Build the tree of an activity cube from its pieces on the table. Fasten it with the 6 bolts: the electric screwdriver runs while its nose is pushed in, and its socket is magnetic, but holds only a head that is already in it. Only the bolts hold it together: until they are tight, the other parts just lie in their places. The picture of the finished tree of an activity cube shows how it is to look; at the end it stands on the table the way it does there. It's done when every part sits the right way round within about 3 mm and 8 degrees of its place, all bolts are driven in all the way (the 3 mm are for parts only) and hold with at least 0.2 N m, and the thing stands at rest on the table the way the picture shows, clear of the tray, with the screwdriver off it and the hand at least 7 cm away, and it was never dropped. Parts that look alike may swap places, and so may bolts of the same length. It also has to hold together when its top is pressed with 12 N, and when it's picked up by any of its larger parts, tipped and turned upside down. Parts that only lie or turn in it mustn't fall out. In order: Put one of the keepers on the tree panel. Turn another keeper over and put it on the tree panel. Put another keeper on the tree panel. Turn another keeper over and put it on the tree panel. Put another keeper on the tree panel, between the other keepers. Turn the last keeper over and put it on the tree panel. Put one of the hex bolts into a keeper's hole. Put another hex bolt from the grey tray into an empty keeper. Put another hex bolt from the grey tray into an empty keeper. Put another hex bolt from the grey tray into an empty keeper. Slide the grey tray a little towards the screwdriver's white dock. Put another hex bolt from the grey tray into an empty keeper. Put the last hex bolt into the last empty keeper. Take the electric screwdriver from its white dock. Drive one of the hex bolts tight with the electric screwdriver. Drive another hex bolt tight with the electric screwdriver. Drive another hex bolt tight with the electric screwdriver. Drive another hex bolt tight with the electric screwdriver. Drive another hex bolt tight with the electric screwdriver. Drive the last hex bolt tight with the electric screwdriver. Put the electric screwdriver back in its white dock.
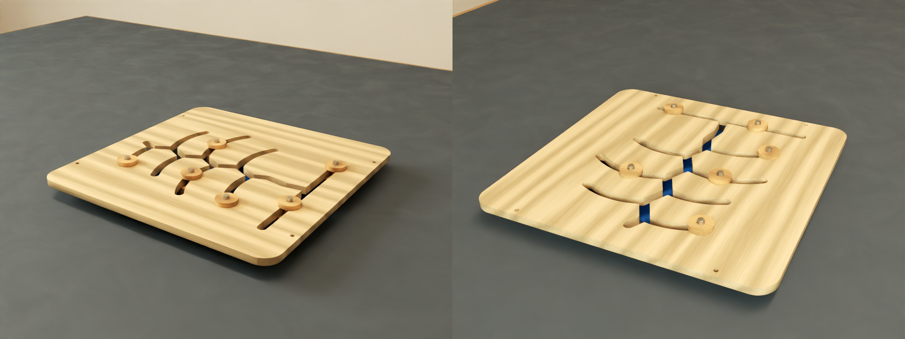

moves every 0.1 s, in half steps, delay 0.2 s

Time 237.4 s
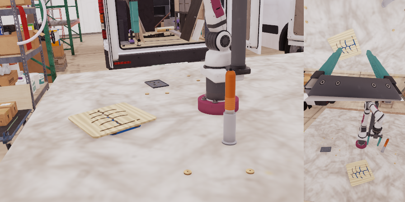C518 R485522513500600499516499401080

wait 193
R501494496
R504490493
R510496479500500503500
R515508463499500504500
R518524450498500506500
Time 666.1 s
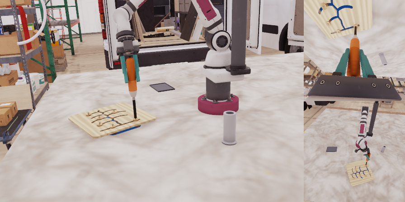C518 R480566513511590459597498523031

hold
hold
hold
hold
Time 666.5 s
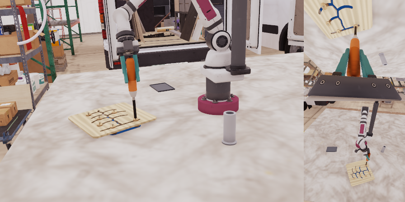C518 R480566513512590459597498523031

hold
hold
R500504500
R500506500
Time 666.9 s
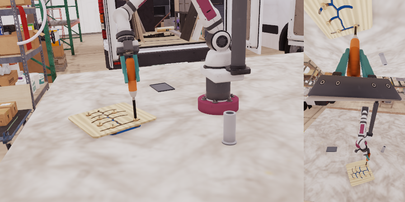C518 R480566513512590459597498523031

R500506500
R500506500
R500506500
R500506500
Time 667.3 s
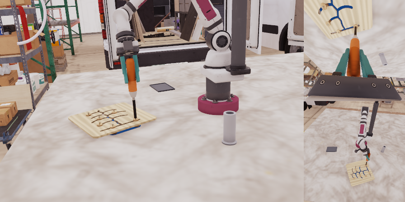C518 R480567513512590459597498523031

hold
R500508500
hold
hold
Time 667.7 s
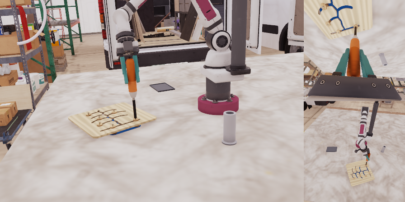C518 R480567513512590459597498523031

hold
hold
R501508498
hold
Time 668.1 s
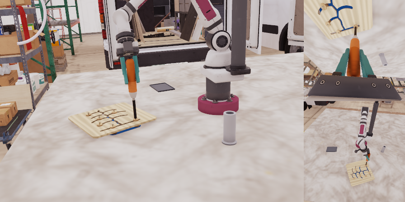C518 R480567513512590459597498523031

hold
hold
R500506500
hold
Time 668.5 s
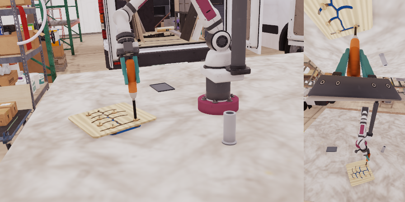C518 R480568513512590459597498523031

hold
R500508500
hold
hold
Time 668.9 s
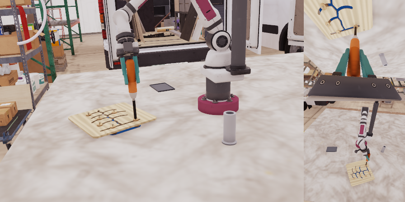C518 R480568513512590459597498523031

hold
hold
hold
R501508498
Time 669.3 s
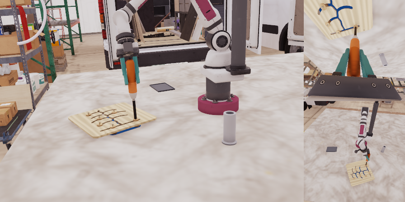C518 R480568513512590459597498523031

hold
hold
hold
hold
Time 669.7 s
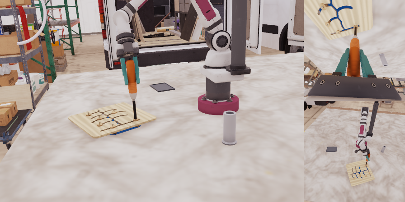C518 R480568513512590459597498523031

R500506500
hold
R500508500
hold
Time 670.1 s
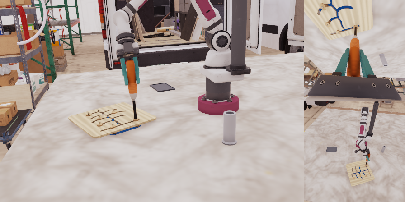C518 R480568513512590459597498523031

hold
hold
hold
hold
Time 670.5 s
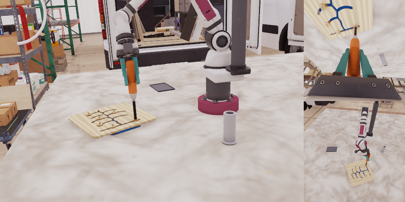C518 R480569513512590459597498524031

hold
hold
hold
hold
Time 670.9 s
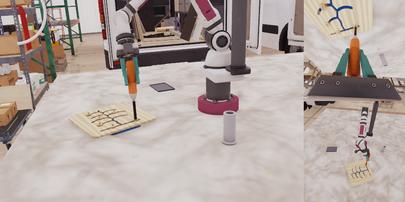C518 R480569513512590459597498523031

hold
hold
hold
hold
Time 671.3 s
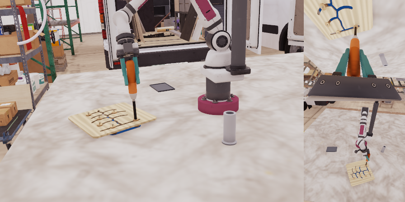C518 R480569513512590459597498523031

hold
hold
hold
hold
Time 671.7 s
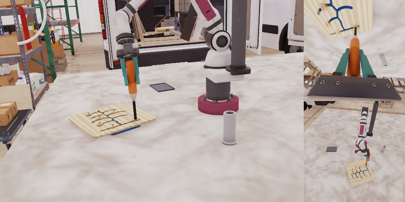C518 R480569513512590459597498523031

hold
hold
hold
hold
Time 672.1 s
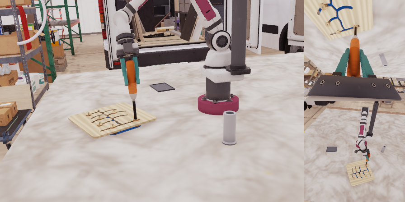C518 R480569513512590459597498523031

hold
hold
hold
hold
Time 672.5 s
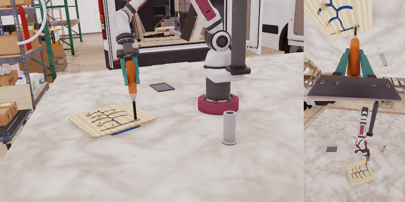C518 R480569513512590459597498523031

hold
hold
hold
hold
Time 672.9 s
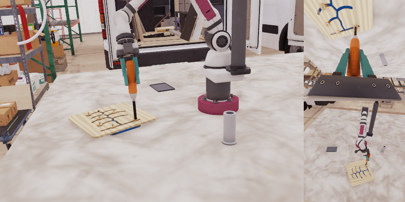C518 R480569513512590459597498523031

hold
hold
hold
hold
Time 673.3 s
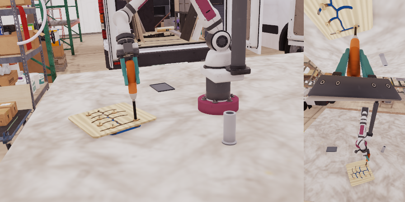C518 R480569513512590459597498523031

hold
hold
hold
hold
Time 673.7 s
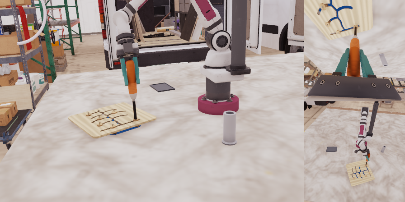C518 R480569513512590459597498523031

hold
hold
hold
hold
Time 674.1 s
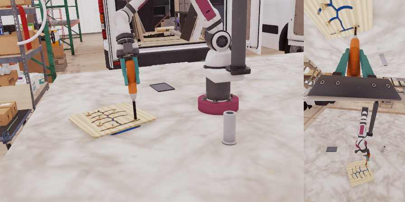C518 R480569513512590459597498523031

hold
hold
hold
hold
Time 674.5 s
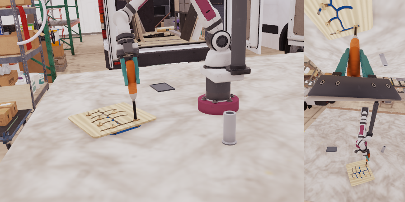C518 R480569513512590459597498523031

R501496498
R503482500
R498478499
R495478496
